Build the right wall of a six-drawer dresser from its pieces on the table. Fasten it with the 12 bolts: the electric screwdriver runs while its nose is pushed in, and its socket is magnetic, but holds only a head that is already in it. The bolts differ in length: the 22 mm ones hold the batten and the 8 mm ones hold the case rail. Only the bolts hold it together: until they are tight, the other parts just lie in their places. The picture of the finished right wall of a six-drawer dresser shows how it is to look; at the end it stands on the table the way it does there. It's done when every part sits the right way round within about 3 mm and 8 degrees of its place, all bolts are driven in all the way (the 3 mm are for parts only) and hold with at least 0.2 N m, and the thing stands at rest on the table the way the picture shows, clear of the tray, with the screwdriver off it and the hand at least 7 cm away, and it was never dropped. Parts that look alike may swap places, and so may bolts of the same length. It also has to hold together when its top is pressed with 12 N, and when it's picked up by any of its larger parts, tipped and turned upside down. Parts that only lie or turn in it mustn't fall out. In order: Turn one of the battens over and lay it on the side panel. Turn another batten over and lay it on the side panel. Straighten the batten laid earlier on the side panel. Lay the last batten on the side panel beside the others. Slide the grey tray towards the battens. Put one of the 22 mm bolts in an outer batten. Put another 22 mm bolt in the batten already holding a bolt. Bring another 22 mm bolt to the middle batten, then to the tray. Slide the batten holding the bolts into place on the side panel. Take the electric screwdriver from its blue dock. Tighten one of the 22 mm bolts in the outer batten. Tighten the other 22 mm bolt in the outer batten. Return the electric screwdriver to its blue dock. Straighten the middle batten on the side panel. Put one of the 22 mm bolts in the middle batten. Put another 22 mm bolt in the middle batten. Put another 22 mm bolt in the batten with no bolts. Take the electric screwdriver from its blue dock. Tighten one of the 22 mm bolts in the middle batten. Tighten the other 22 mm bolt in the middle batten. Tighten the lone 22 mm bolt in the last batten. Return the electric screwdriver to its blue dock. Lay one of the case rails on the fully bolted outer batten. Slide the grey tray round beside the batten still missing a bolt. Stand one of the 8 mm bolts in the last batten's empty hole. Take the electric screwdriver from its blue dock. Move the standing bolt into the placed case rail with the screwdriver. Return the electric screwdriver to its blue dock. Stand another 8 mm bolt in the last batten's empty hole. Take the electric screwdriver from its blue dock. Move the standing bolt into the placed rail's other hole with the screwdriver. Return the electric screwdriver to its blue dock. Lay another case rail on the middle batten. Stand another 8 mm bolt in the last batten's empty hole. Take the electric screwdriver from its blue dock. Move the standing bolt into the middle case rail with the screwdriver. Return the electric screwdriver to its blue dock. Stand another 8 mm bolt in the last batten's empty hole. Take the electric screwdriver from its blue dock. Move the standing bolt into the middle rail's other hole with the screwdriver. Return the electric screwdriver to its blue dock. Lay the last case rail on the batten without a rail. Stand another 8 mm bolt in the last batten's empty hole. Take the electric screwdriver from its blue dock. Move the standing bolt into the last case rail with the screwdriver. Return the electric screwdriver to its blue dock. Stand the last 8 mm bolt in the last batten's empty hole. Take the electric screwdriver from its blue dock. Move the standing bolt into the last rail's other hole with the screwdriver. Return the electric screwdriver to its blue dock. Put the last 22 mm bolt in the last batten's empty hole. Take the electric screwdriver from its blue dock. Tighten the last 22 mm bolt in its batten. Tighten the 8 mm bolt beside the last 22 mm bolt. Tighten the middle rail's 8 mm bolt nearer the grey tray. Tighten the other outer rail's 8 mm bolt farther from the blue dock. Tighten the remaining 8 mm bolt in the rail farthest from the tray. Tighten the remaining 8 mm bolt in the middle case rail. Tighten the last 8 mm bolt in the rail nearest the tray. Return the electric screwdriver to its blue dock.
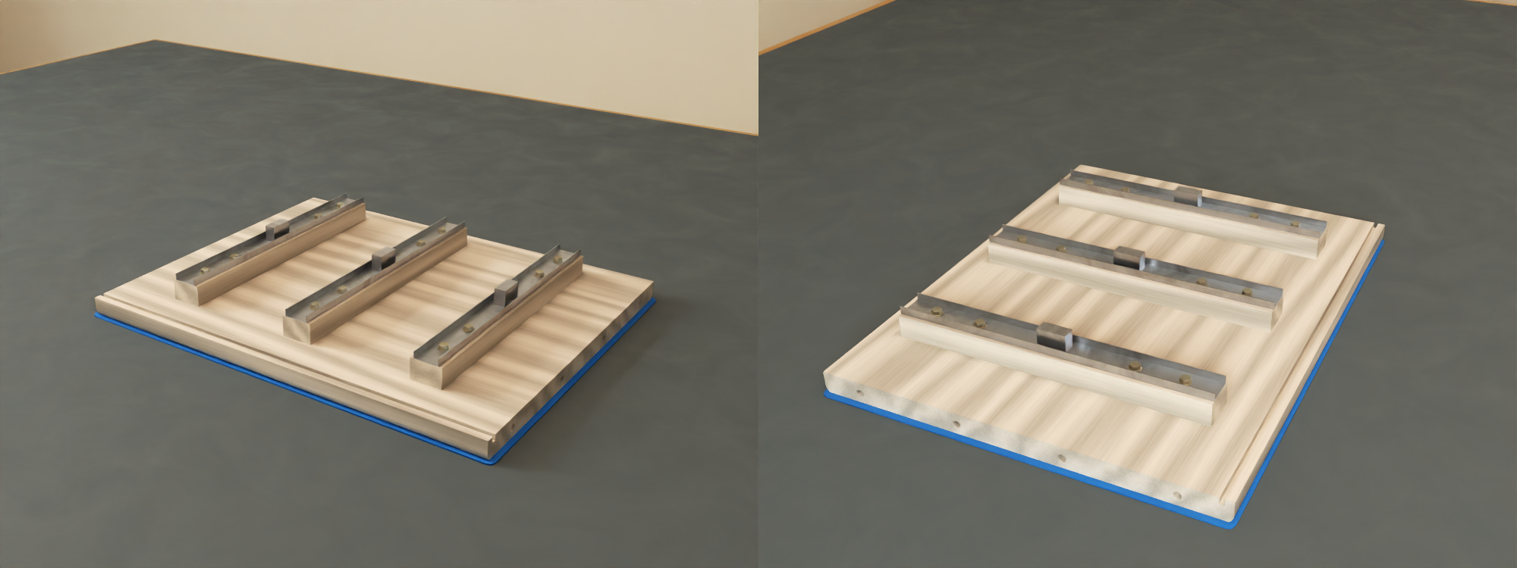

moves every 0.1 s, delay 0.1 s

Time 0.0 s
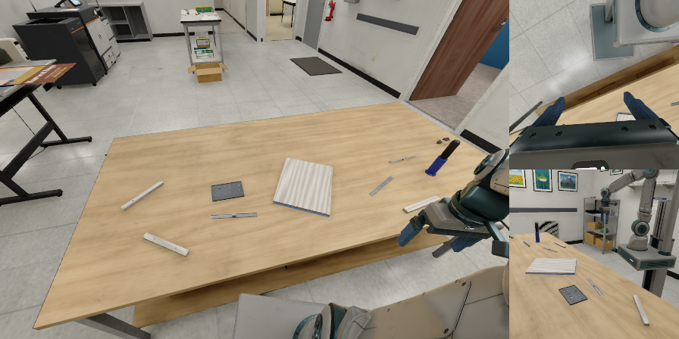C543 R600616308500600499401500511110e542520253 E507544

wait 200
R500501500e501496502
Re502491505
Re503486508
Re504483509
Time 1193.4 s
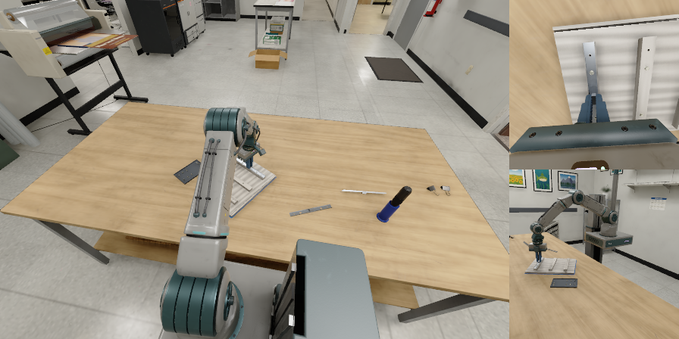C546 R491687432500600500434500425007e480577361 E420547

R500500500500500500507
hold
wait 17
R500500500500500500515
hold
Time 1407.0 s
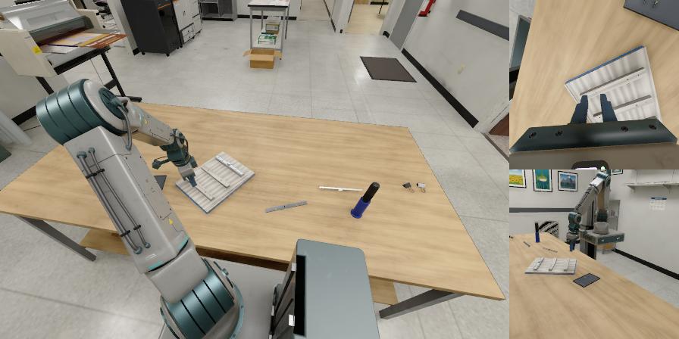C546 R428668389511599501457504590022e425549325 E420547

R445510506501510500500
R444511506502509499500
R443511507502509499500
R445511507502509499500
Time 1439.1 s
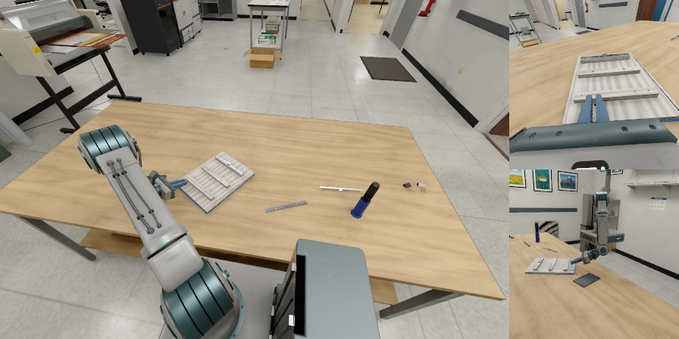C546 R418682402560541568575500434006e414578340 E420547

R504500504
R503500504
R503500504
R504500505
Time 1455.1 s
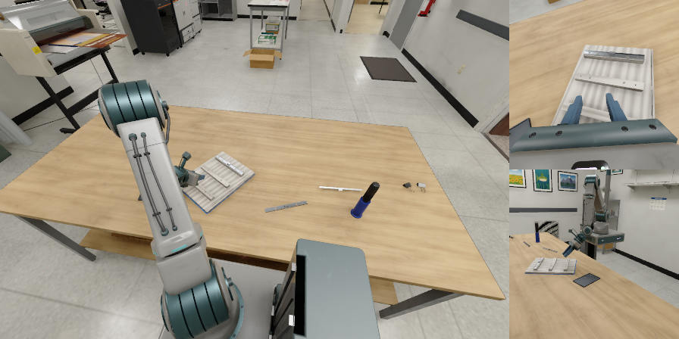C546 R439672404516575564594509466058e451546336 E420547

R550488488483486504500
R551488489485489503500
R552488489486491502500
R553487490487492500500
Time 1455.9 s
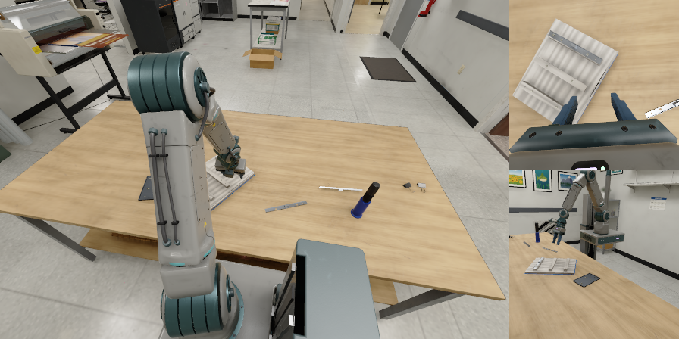C546 R481662395498595532599505491062e467535327 E420547

R554487489491495499500
R555486490492496499500
R554486490493497499500
R554487490493497499500e521503503
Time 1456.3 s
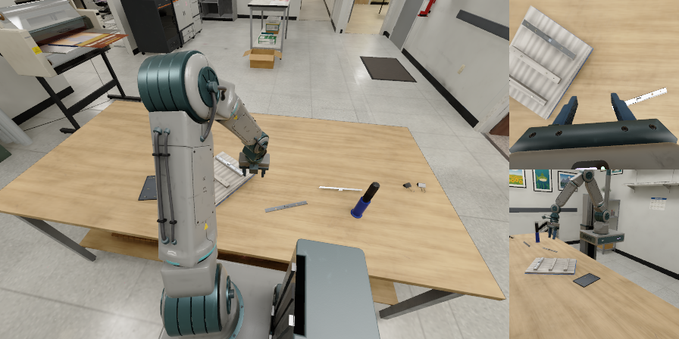C546 R503657391497598520600503497062e473536327 E420547

R554489490493497499500
R554490490494497499500e526505504
R552490489495498499500
R552489487495498499500
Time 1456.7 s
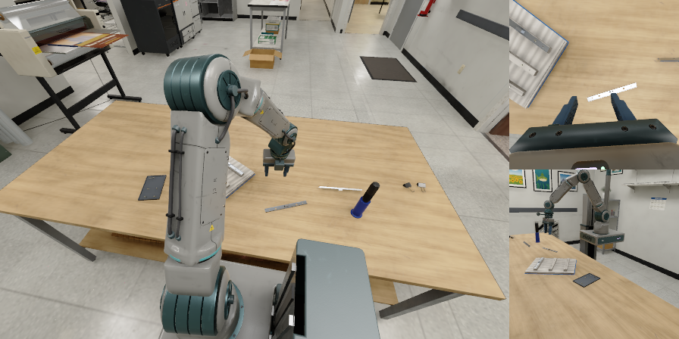C546 R522653387498599512600502500062e480537328 E420547

R552489487496498499500
R552487489496498499500
R553485489497498500500
R553486488497499500500
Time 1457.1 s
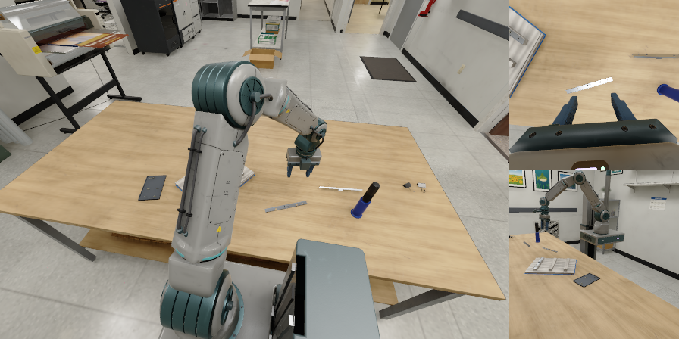C546 R546647382498600505600501503062e492541331 E420547

R554487488497499499500e529511501
R555487487
R555487487498499499500
R553490488
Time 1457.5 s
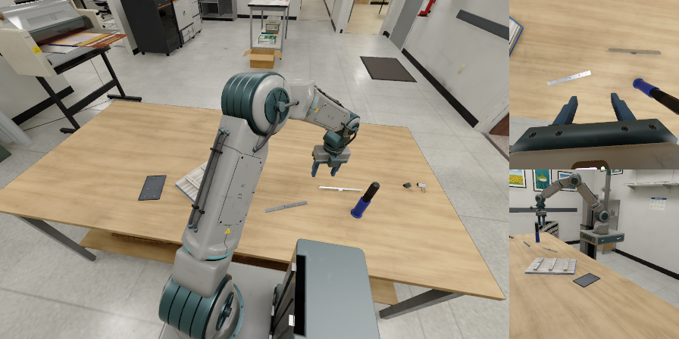C546 R565642378499600502600501505062e501545331 E420547

R550493490
R547495491500500500500
R545497491
R543499492
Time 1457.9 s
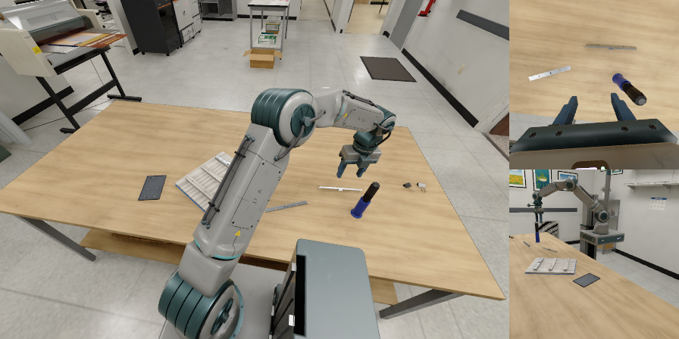C546 R588638373499600501600501505062e517555332 E420547

R542500492
R538501493
R533501493
R524500495
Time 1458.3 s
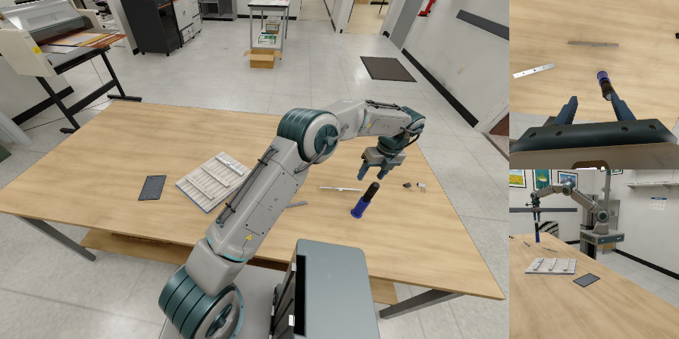C546 R604638370499600501600501505062e528565331 E420547

R515500496
R507500499
hold
hold
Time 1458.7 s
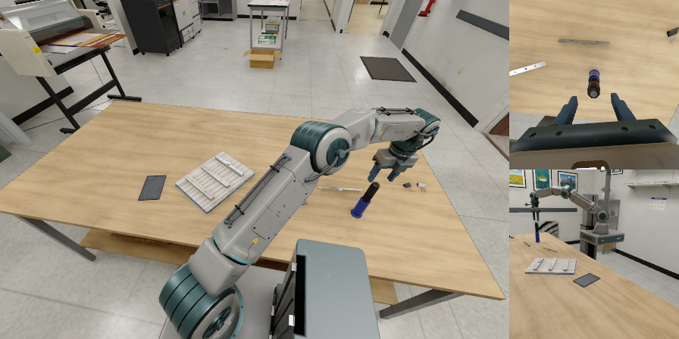C546 R610639369499600501600501506062e532568330 E420547

hold
hold
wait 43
R500503500499501500500
R500507500499502500500
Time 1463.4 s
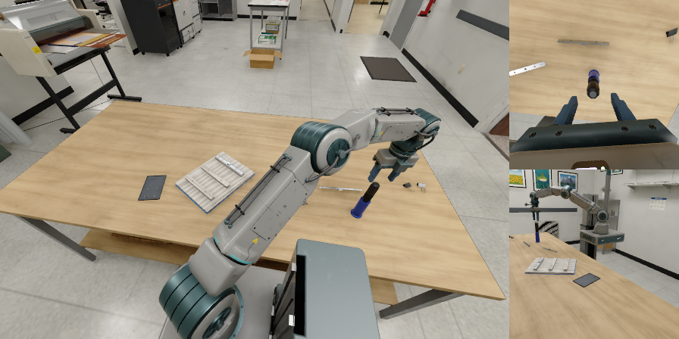C546 R610639369499600501600501505062e532568331 E420547

R499513501500503500500
R498519500500503500500
R498525500
R499529501500501500500
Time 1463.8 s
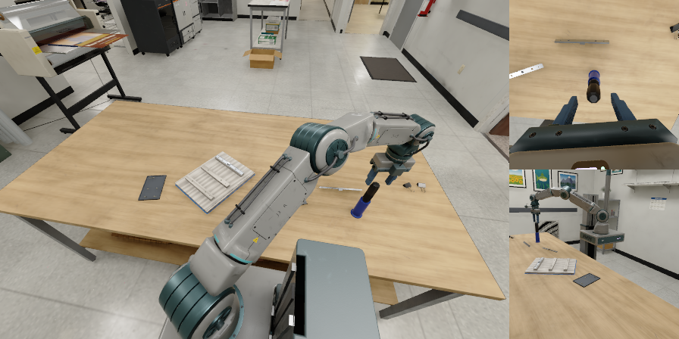C546 R609646369499600500600501502062e532570332 E420547

R500531501500501500500
R501531501
R501529501
R500524500
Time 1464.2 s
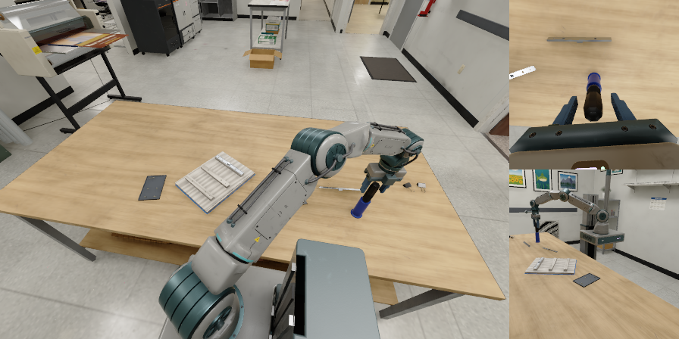C546 R610658370499600500600501501062e533575334 E420547

R499517499
R499511499
R499506500
hold
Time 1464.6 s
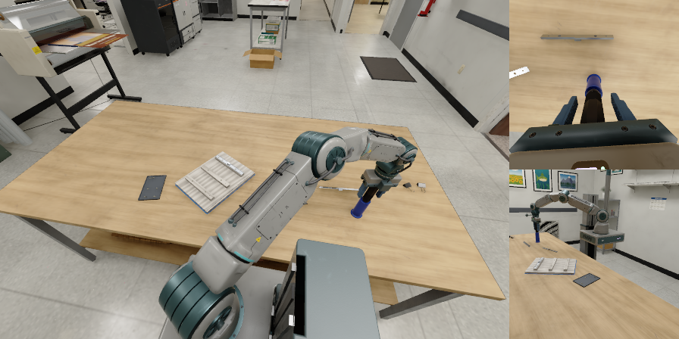C546 R609664369499600500600501501062e534577335 E420547

hold
hold
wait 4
R500500500500500500460
R500500500500500500460
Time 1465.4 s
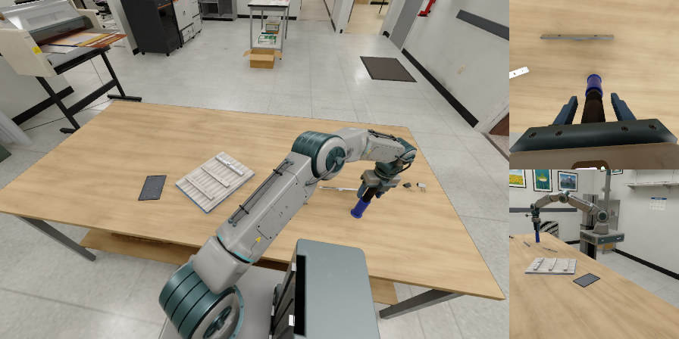C546 R609664369499600500600501501042e534577335 E420547

R500500500500500500460
R500500500500500500490
R500500500500500500490
R500500500500500500490
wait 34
R501497500
R501492500
R501484500
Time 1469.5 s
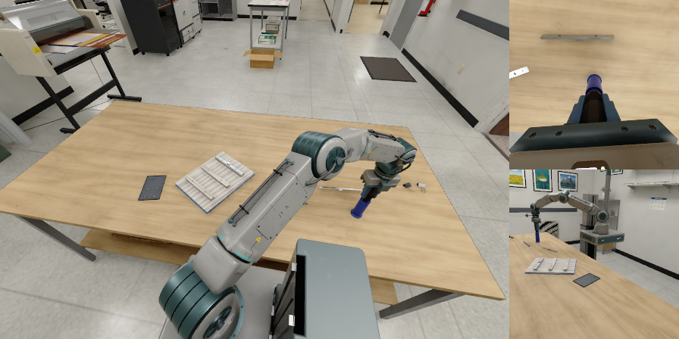C546 R609664369499600500600501501029e534577335 E420547

R500477500
R500472501
R499470500
R499467499
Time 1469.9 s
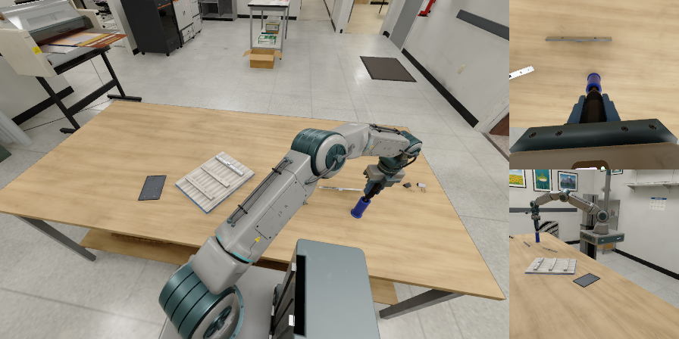C546 R609656370499600500600501501029e533574334 E420547

R499462499
R500458499
R501456499
R497459499
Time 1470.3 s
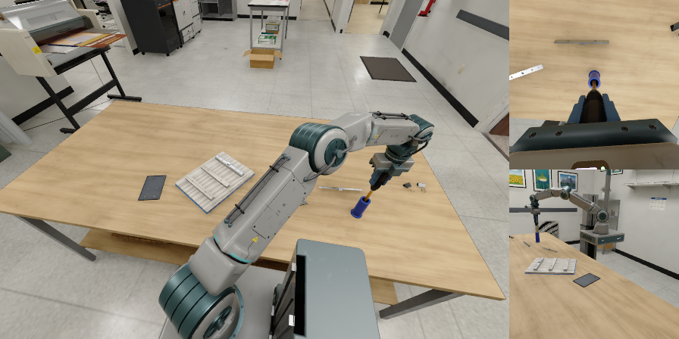C546 R609639369499600500600501501029e531568331 E420547

R491463501
R479474504500499500500e484478497
R469484506500498500500
R459494508500495500500
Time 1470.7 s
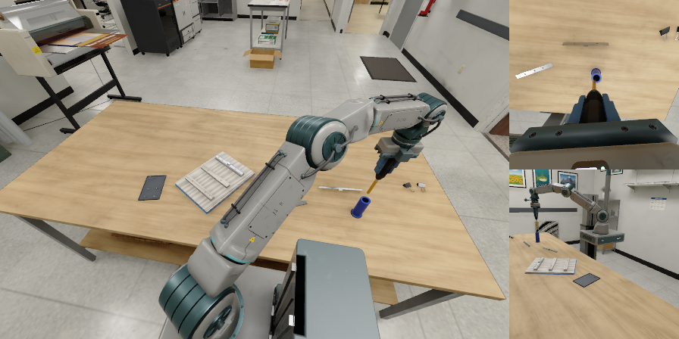C546 R604627370499600500600501502029e525559330 E420547

R453500510500492500500
R448504511499489500500
R446505511499487500500
R445506511500486500500
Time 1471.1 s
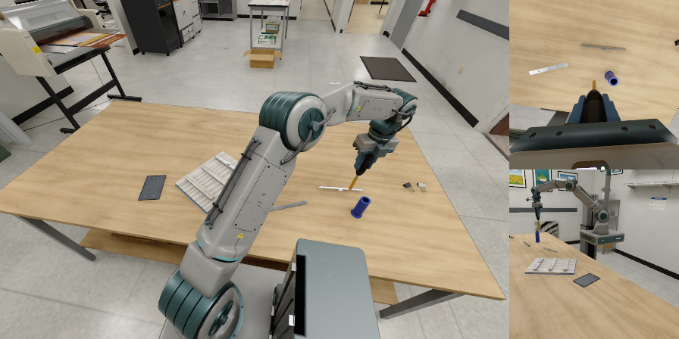C546 R585627374500600500599500514029e509548330 E420547

R445507512500486501500
R445508513500486501500e472481493
R444508513500485500500
R444507513500485500500
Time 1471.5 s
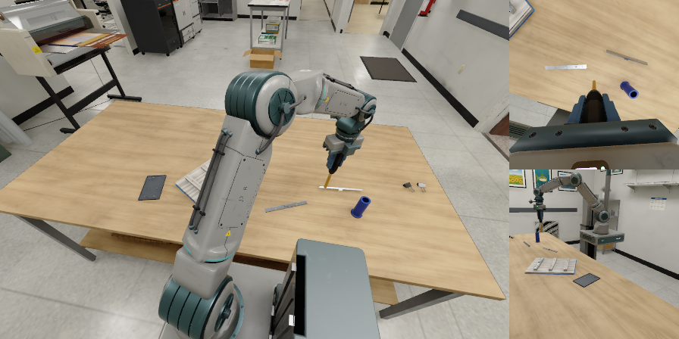C546 R563631379499600500594501533029e497540327 E420547

R444506513500485500500
R444506513500486501500
R444507511500486501500
R444506510500486500500e481492492
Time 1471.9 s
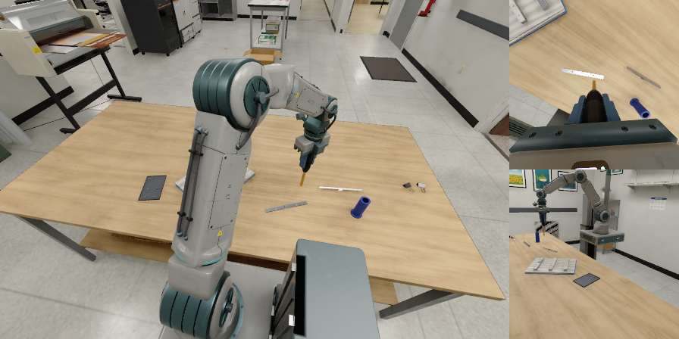C546 R540634384499600500586501552029e487536325 E420547

R444507510500485500500
R445507510500486500500
R444508510500486500500
R444507511499486500500
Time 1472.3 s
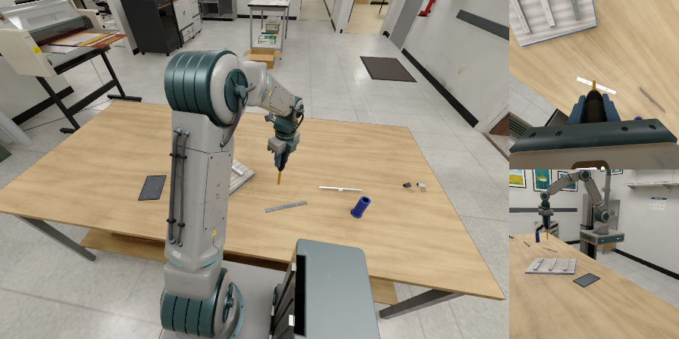C546 R517637388500600500573500568029e479533322 E420547

R445506511499485501500
R446506512500485501500
R445508512500486500500e485501503
R444509512500486500500
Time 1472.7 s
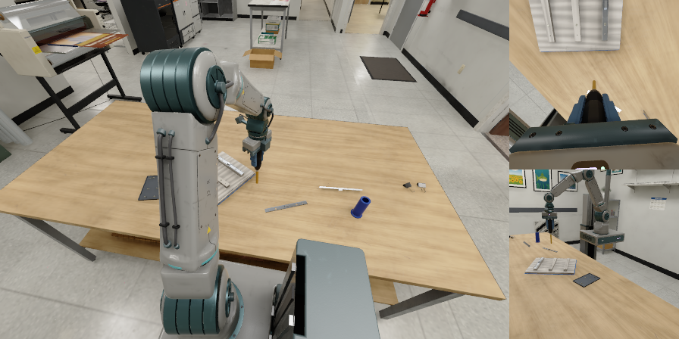C546 R495640392499600499558501582029e472533323 E420547

R444508513500486500500
R445507514500486500500
R444505514501486500500
R445505514501486501500
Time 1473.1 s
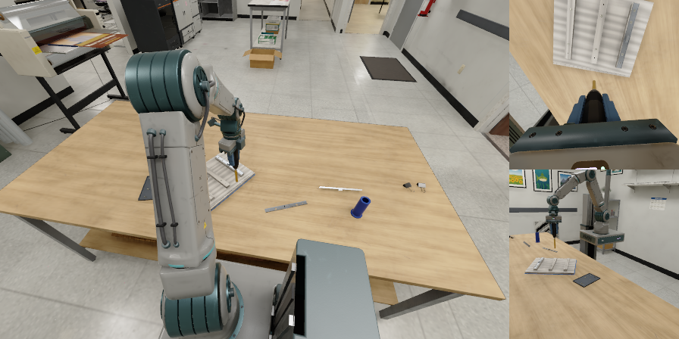C546 R475644397500600499543501590029e466535326 E420547

R445506513500485501500
R446507513500485500500e483512512
R445507513500486500500
R446506512500487500500
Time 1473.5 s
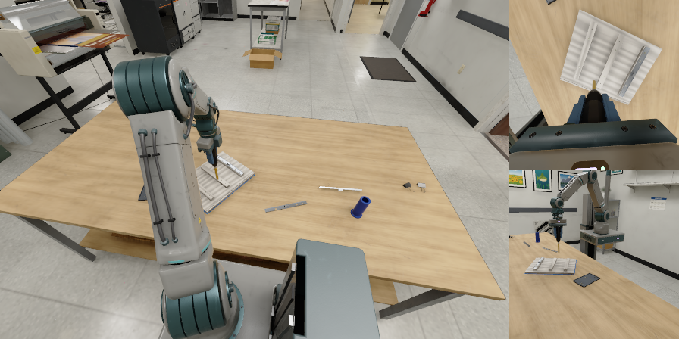C546 R450647403500600499521501598029e456540331 E420547

R448506511500487500500
R455508510500488500500
R466509508500490501500
R479508506501494501500
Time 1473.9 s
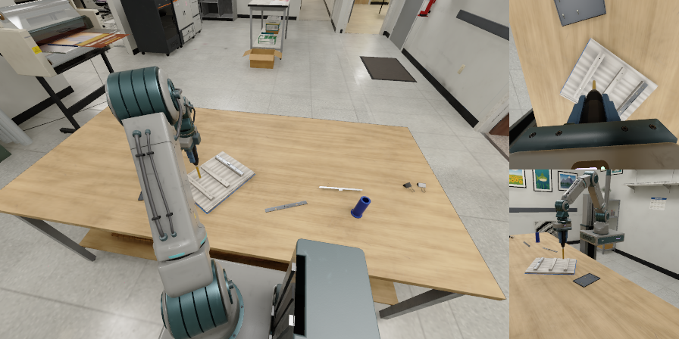C546 R431650407500600498503501600029e449546336 E420547

R489506503
R496504501500499500500
hold
R501499500500500500500
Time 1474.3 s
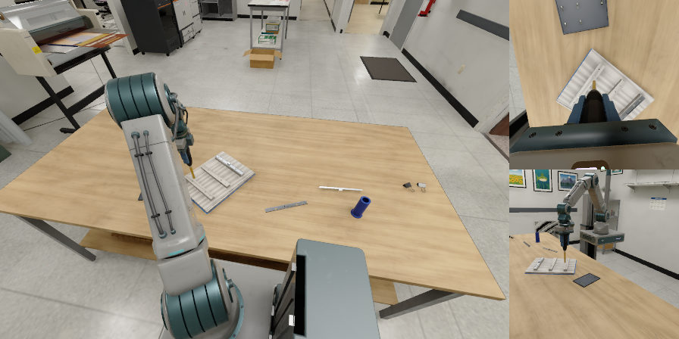C546 R426653409500600499499501600029e447548337 E420547

hold
hold
hold
hold
hold
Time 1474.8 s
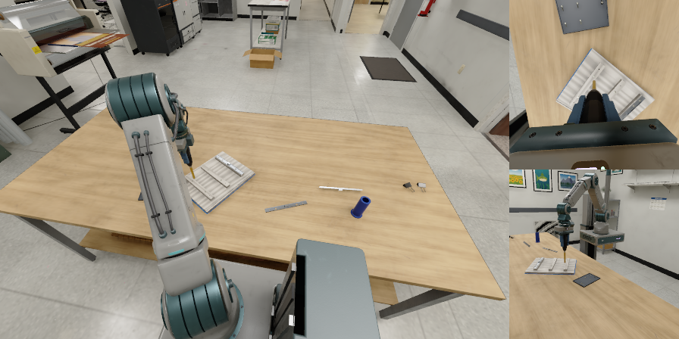C546 R426653409500600499499501600029e447548337 E420547

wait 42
R499501499
R497502499
R496504500
R496503500
R497503500
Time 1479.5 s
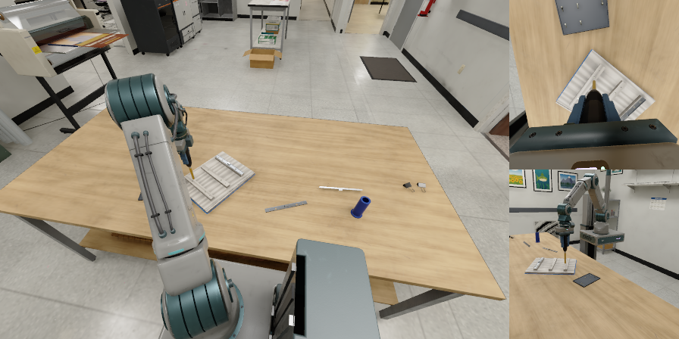C546 R425654409500600499499501600029e446548337 E420547

R497503500
R497503500
R497503500
R497503500
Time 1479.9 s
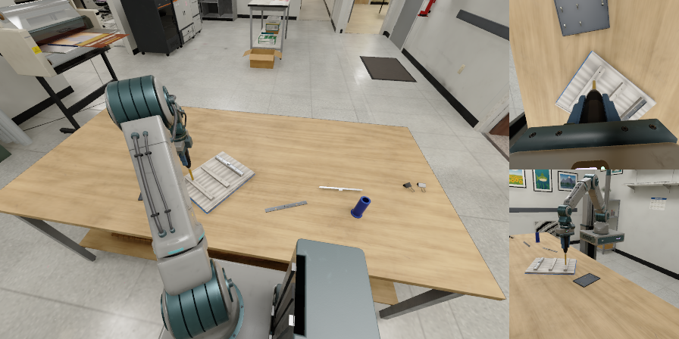C546 R424656409500600499499501600029e446549338 E420547

R497503500
R498502500
hold
hold
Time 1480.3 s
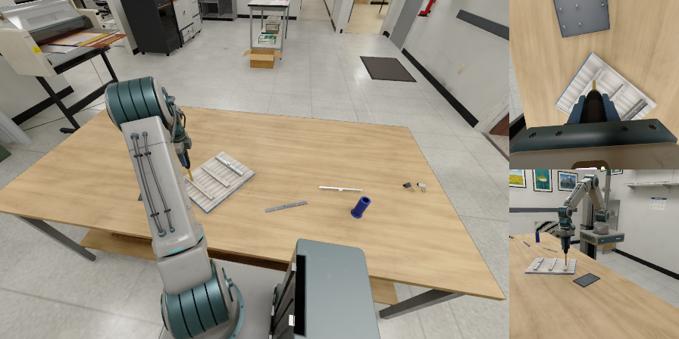C546 R423657409500600499499501600029e445550338 E420547

R501500500
R500500500
hold
R500499500
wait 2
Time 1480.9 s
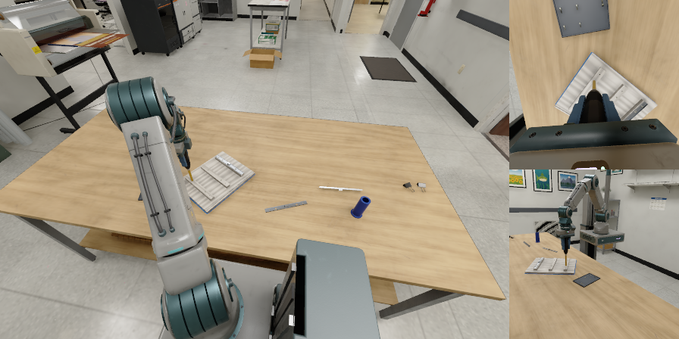C546 R423657409500600499499501600029e445550338 E420547

hold
hold
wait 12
R500499499500498500500
R499500500500491500500
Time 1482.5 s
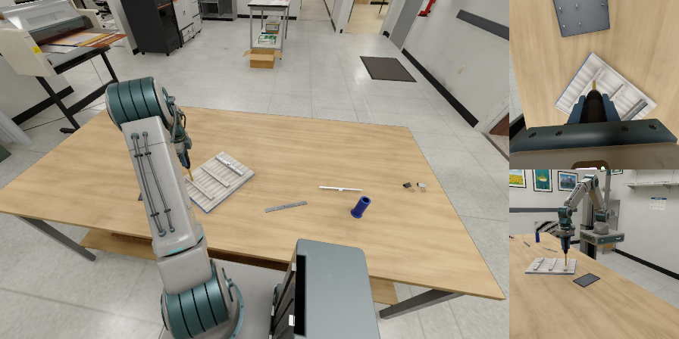C546 R423657409500600499499501600029e445550338 E420547

R499500500500485500500
R500500499500482500500
R501500498500482500500
R500499499500481500500
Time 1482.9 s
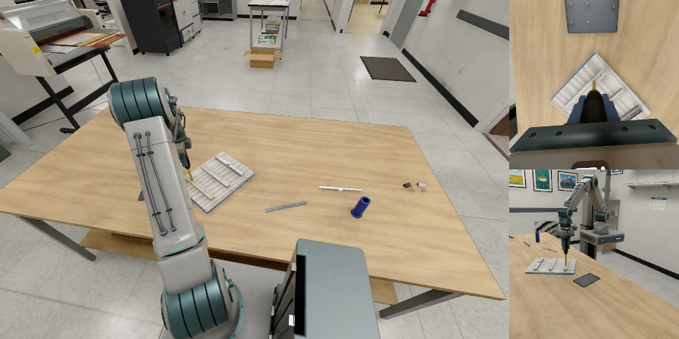C546 R423658409500600499479501598029e446550339 E420547

R499500500500481500500
R500500500500481500500
R501500499500482500500
R501500500500482500500
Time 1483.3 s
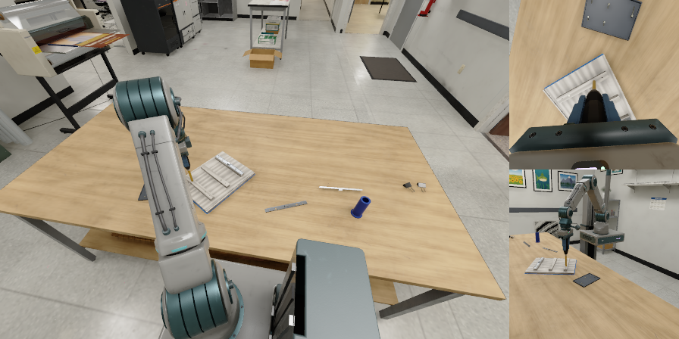C546 R423658409500600499457501590029e448550340 E420547

R500500501500482500500
R500501500500482500500
R501501499500482500500
R500500500500481500500
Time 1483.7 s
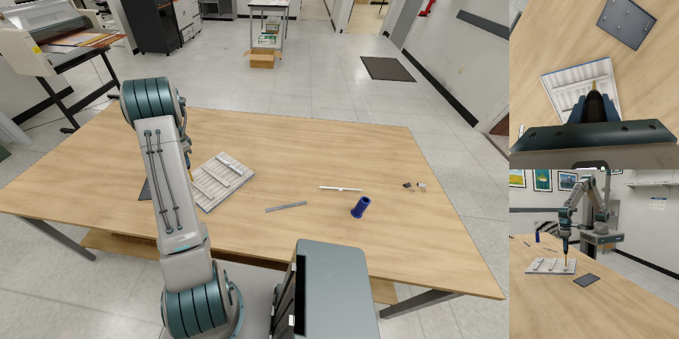C546 R423658409500600499435501576029e450550341 E420547

R499500500500481500500
R500500500500482500500
R500500499500484500500
R500500500500490500500
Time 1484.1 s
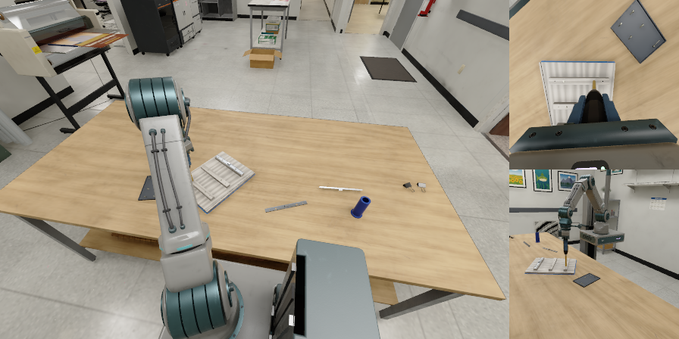C546 R423658409500600499416501554029e452550341 E420547

R500500500
hold
hold
Re479499493
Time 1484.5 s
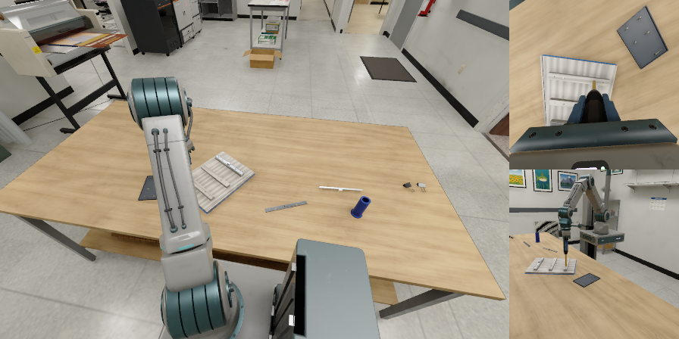C546 R423658409501600499413501549029e453550341 E420547

hold
hold
hold
hold
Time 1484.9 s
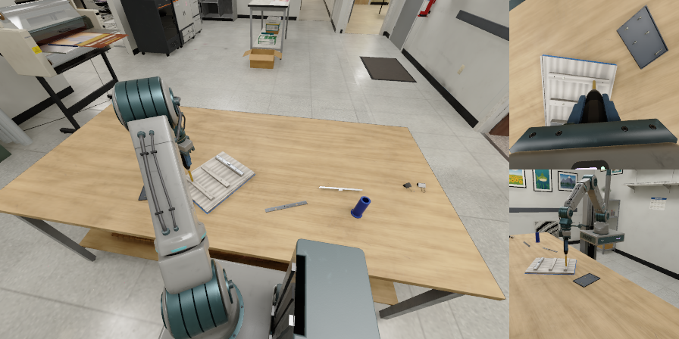C546 R423658409500600499413501549029e447550339 E420547

hold
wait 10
R500499500
R500497500
R500495500
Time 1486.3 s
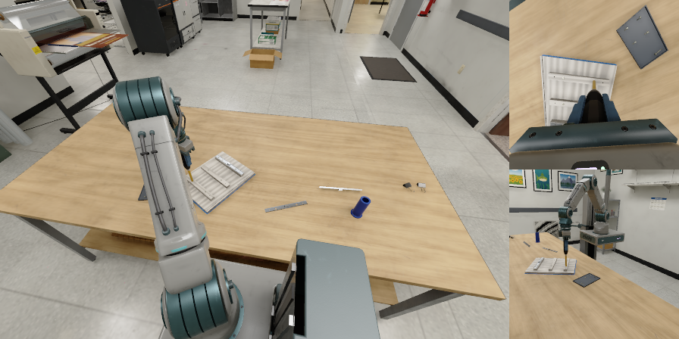C546 R423658409500600499413501549029e447550339 E420547

R500493500
R500490500
R501488500
R504487502
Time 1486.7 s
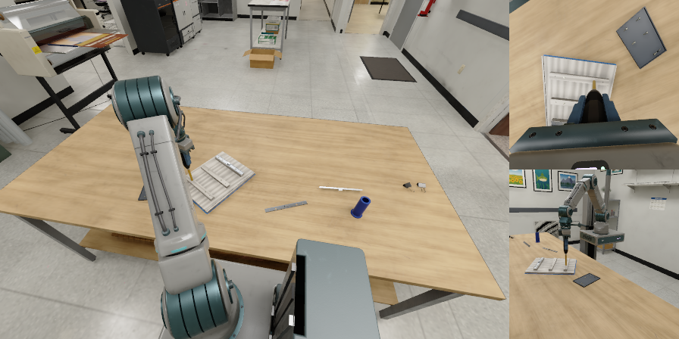C546 R423655409501600499413501549029e448549338 E420547

R510488503
R520491506
R530493509
R538496511
